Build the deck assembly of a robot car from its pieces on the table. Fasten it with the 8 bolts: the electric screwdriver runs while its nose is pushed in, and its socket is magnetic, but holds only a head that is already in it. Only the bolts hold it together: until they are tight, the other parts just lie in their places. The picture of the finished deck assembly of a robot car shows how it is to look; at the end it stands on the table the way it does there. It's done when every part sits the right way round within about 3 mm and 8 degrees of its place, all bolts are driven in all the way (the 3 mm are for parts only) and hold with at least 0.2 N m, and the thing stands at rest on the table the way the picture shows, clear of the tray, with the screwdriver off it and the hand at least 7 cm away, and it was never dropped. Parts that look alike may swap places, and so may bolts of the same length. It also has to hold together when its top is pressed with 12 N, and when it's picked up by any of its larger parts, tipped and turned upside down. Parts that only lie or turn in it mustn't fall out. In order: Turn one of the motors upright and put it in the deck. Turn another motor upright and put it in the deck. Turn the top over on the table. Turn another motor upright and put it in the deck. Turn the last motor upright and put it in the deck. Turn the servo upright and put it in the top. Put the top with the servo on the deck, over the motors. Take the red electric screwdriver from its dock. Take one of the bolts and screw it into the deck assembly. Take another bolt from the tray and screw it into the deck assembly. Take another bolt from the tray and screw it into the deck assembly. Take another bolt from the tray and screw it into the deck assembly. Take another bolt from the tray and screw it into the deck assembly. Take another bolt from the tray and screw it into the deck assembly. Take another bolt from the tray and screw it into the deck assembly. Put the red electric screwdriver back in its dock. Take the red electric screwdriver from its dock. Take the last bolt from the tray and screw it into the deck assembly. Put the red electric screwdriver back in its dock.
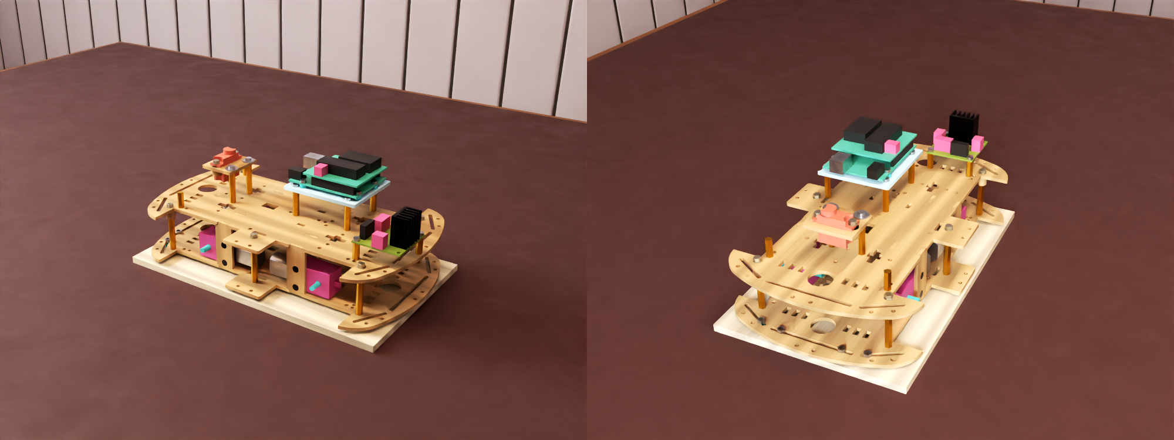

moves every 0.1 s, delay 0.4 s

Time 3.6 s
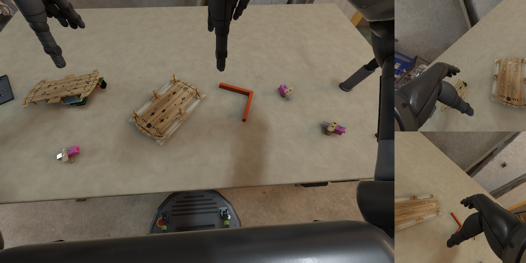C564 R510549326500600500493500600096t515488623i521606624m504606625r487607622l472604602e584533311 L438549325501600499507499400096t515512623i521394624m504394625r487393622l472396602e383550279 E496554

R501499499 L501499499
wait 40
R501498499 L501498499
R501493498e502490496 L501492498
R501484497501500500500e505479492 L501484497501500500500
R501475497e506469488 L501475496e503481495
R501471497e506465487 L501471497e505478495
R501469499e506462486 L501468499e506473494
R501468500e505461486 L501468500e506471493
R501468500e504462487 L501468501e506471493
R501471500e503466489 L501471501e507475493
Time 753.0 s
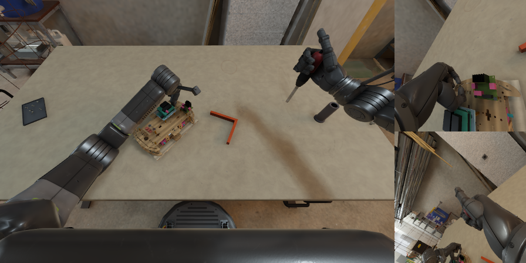C558 R571565358403493525525493596000t566594579i521536575m505530565r489530565l470556580e637554253 L474632374482598495484492402002t518465606i518440608m506456571r490459563l478460557e427602296 E500555

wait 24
R497498499 L499497499
R487498501500499499500 L496487498
R474497504500498499500 L492475497
R461498506500497499500 L482466494
R453498507500496500500 L472464491500502499500
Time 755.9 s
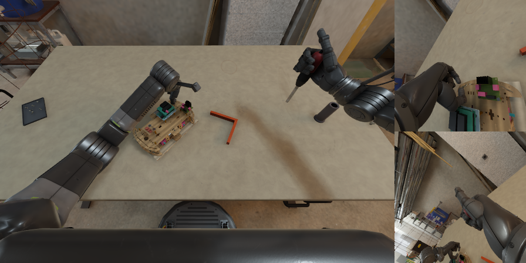C558 R571565358403493525525493596000t566594579i521536575m505530565r489530565l470556580e636554253 L474629374482598495484492402004t518467607i518440608m506457574r490460566l479461559e427601297 E500555

R449499507500496500500 L461471488500504496500
R448499506500496499500 L455483485501505494500i500499500
R446499506500496499500e484522530 L451496483501506493500
R446498507500496499500 L452505483501506493500t499500500
R447498507500496500500e477531530 L460518486500506493500
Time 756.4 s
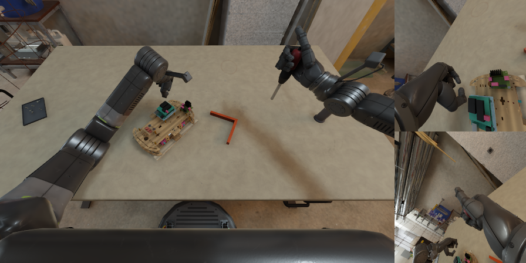C558 R554565361402492520521493598000t566594579i521536575m505530565r489530565l470556580e634557261 L466615372483599496482493402004t518467607i518440608m506457574r490460566l479461559e422598298 E500555

R450499507500497500500e476522531 L471529490500506493500
R450499507500497499500 L482532494501505494500
R450499507500496499500 L491527497501504496500
R449499507500496499500 L497518498
R448500506500496499500 L499508499500501499500
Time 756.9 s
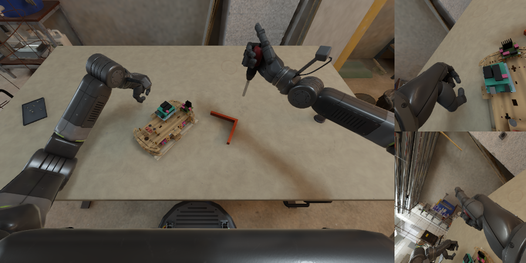C558 R528565365401492513513493599000t566594579i521536575m505530565r489530565l470556580e626570276 L445618365495600499472497404004t517467607i518439608m506457574r490460566l479461559e403600284 E500555

R449499506501497499500
R451500507500497499500
R451499508500496499500
R449498508500496499500
R448498508500496499500
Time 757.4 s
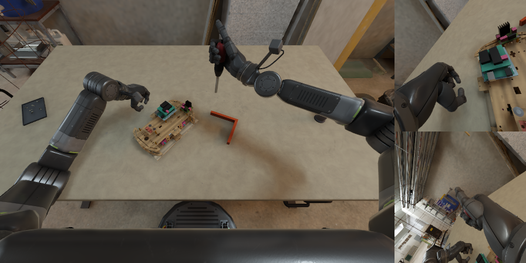C558 R501565368400492506506493600000t566594579i521536575m505530565r489530565l470556580e612569294 L442628364500600499467500406004t517467607i518439608m506457574r490460566l479461559e399604276 E500555

R448498508500497499500
R452507507500496499500
R458518505500495500500
R472525503500496500500
R489526502500498500500
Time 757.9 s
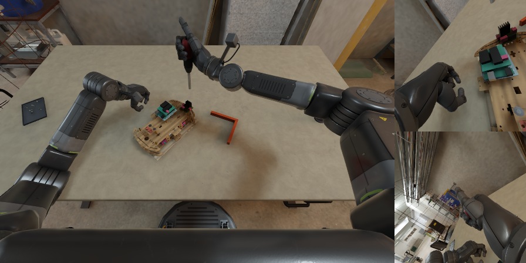C558 R475565372400493498499493600000t566594579i521536575m505530565r489530565l470556580e592569308 L442628363500600499467500406004t517467607i518439608m506457574r490460566l479461559e399604275 E500555

R501526503500499499500
R505529503499499499500
R503523501500499500500
R502521500
R501513499
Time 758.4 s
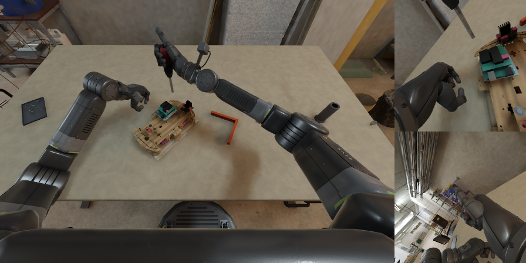C558 R459575373401492491492493599000t566594579i521536575m505530565r489530565l470556580e571590306 L442628363500600499467500406004t517467607i518439608m506457574r490460566l479461559e400604275 E500555

hold
hold
hold
hold
hold
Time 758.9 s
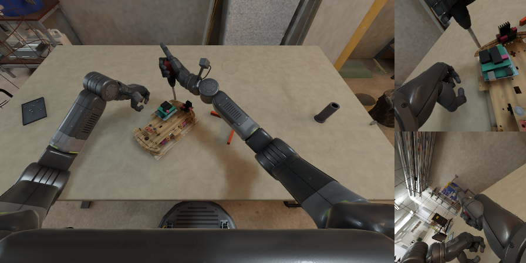C558 R460586374401493490491493599000t566594579i521536575m505530565r489530565l470556580e559606295 L442628363500600499467500406004t517467607i518439608m506457574r490460566l479461559e400604275 E500555

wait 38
R500502499
R499506499501500501500
R498507499
hold
hold
hold
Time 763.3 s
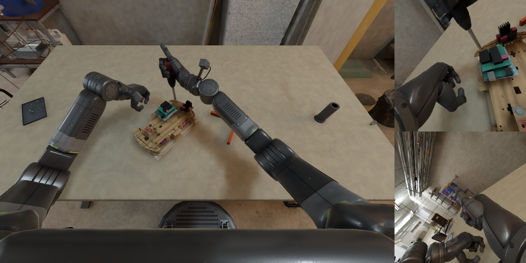C558 R460587374401493491491493599000t566594579i521536575m505530565r489530565l470556580e559606295 L442628364500600499467500406004t517467607i518439608m506457574r490460566l479461559e399604275 E500555

hold
hold
hold
R501501498
R501503498
R501506498
